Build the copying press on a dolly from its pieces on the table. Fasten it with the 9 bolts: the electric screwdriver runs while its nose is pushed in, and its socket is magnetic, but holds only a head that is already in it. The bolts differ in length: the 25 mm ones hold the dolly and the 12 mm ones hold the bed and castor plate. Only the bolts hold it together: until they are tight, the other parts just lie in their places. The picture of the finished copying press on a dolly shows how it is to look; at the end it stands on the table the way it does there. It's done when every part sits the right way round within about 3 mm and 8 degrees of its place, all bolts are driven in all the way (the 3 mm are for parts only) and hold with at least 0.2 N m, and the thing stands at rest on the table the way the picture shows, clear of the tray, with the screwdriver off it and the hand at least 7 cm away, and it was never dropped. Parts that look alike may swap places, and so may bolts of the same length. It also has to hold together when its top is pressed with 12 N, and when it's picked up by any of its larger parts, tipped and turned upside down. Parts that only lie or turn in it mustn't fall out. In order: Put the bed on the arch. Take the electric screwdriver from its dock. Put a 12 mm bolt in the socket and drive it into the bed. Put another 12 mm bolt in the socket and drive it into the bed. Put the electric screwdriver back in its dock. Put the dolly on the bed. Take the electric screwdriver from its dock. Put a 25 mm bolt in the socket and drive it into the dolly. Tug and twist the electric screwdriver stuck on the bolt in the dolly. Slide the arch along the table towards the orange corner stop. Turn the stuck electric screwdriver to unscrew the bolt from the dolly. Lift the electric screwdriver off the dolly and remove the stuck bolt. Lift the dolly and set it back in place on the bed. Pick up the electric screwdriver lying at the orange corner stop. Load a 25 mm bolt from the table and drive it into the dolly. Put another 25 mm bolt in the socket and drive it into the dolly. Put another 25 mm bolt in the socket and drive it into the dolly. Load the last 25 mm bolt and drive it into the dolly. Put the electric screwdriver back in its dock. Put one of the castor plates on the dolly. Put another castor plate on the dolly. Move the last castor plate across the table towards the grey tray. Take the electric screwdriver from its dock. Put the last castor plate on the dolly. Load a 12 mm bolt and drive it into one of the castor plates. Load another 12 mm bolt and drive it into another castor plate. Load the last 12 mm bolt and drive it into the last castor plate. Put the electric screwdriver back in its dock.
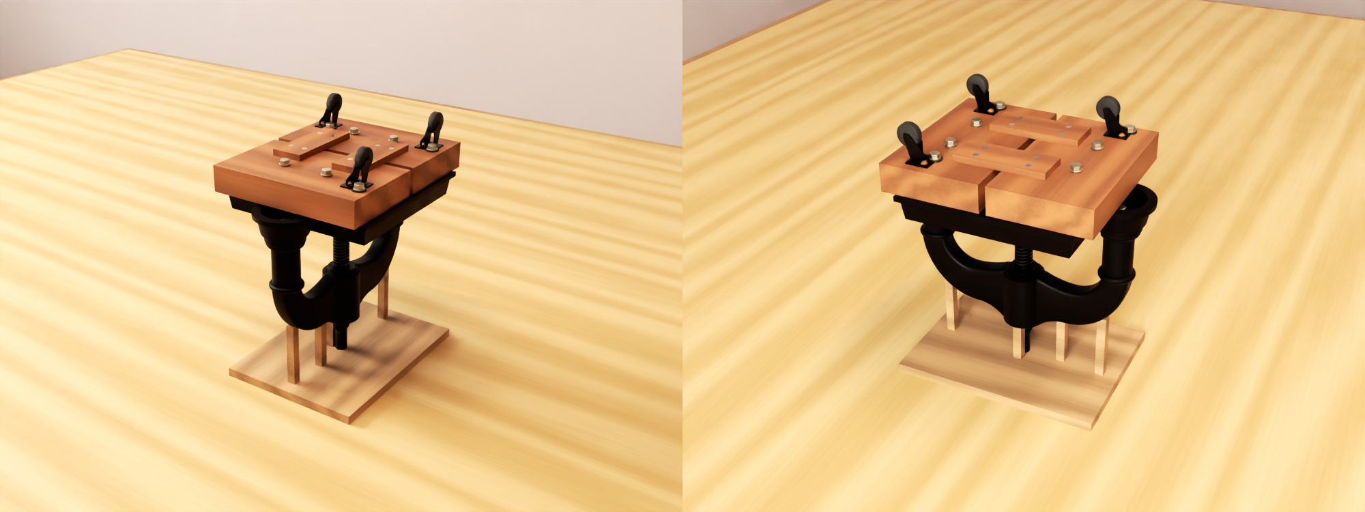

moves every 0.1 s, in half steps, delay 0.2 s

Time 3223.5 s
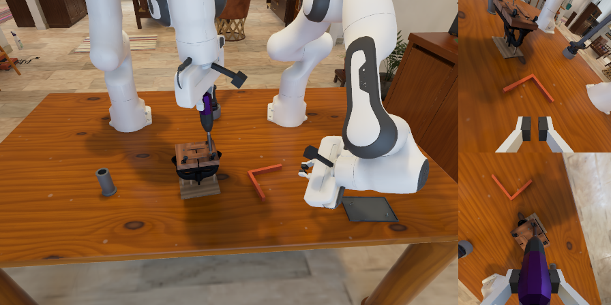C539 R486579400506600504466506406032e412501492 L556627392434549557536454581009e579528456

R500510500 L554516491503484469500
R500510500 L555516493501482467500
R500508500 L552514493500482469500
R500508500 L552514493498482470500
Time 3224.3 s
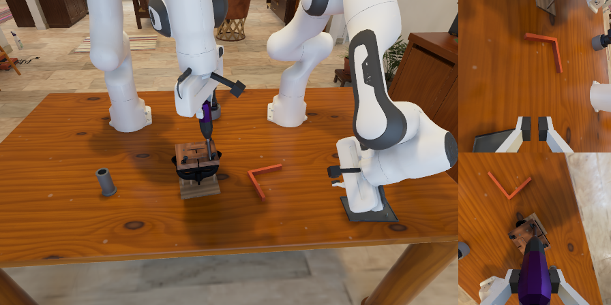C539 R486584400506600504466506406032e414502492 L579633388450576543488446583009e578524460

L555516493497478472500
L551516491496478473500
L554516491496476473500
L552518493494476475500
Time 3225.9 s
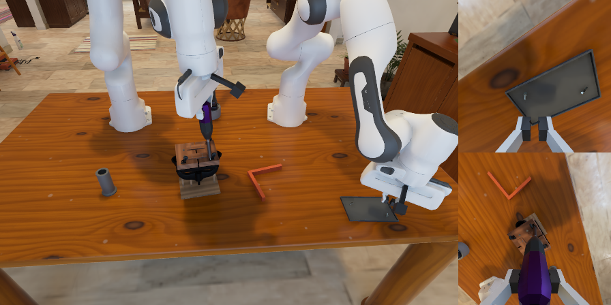C539 R486585400506600504466506406032e414502492 L623652382495600504411494545009e574527456

L500518500e486516489
L500510500
L499504499
hold
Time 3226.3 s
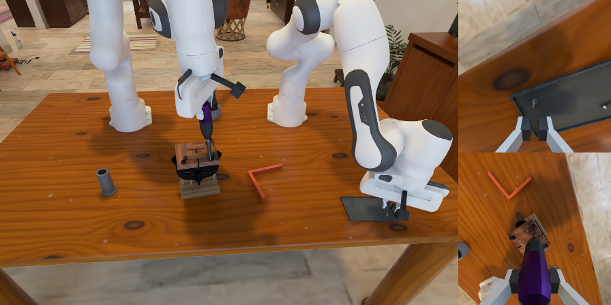C539 R486585400506600504466506406032e414502492 L625657382500600500408500539009e571531453

hold
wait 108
R500502500 L500504500
R500504500e496500496 L500510500500498500500
R500506500 L500514500
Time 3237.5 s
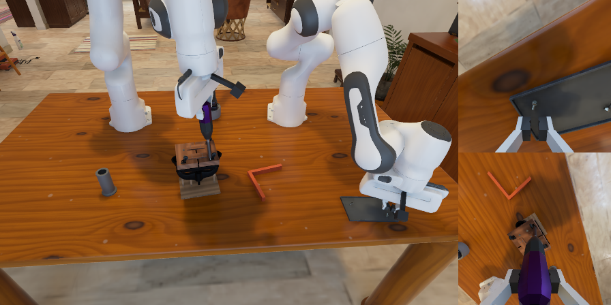C539 R486585400506600504466506406032e414502492 L625657382500600500408500539009e571532453

L501514499
R501502499 L503512500
L500510500
R500500500 L499506499
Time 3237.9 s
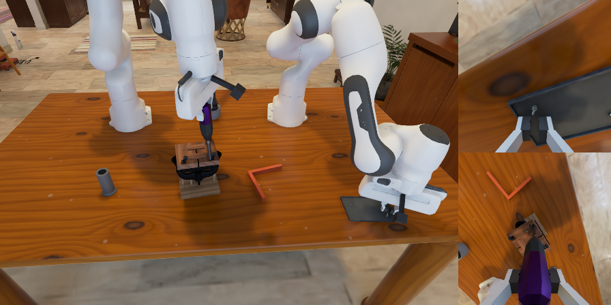C539 R486586400506600504466506406032e414502491 L625660381500600500408500538009e571534452

L497504500
R499498501
hold
R499500499
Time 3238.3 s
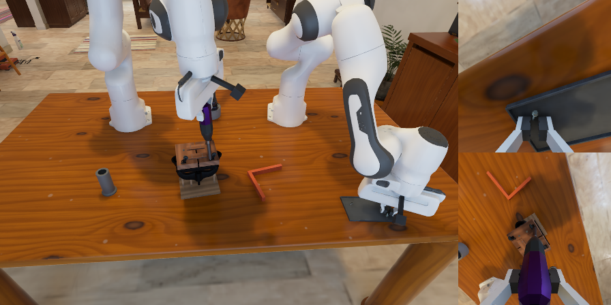C539 R486586400506600504466506406032e414502491 L625662382500600500408500538009e571534451

hold
hold
R500502500
R500504500
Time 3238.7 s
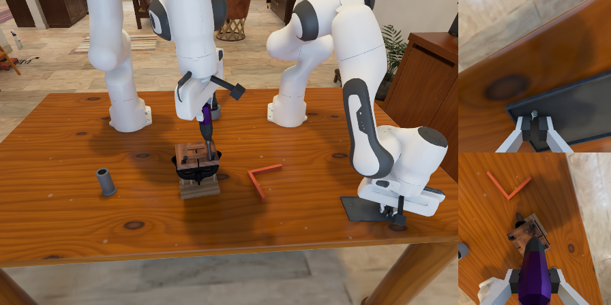C539 R486586400507600504466506406032e414502491 L625662382500600500408500538009e571534451

R500506500
R500508500
R500510500
hold
hold
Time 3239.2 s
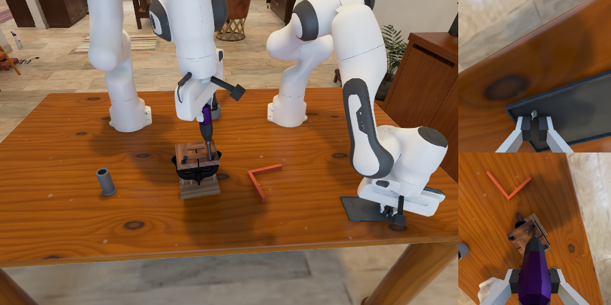C539 R486586400506600504466506406032e414502491 L625662382500600500408500538009e571534451

hold
R500508500
hold
hold
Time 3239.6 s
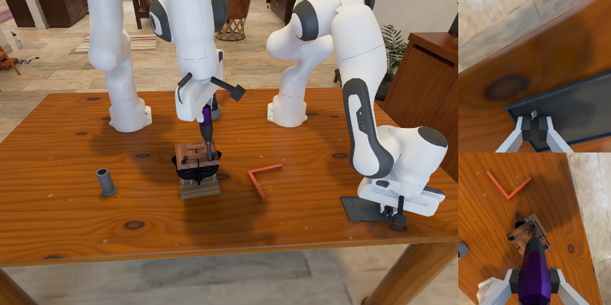C539 R486587400507600504468506406032e414502491 L625662382500600500408500538009e571534451

R499506501
R500504500
R500502500
R500500500
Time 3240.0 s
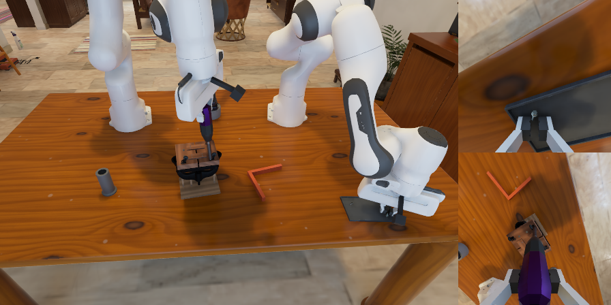C539 R486586400507600504466506406032e414502491 L625662382500600500408500538009e571534451

R500500500
hold
R500502500
hold
